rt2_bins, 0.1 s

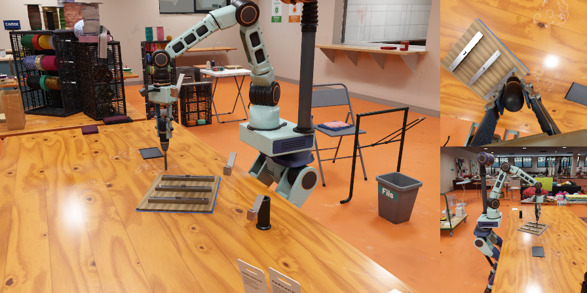R 477 -3 209, 1 -1 -100, 50 -87 1, 35. Base. Camera 881 1400 620, -39 -86 -31, -91 42 -2

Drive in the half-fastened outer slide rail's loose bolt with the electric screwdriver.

0 128 128 124 128 128 128 208 128 128 128
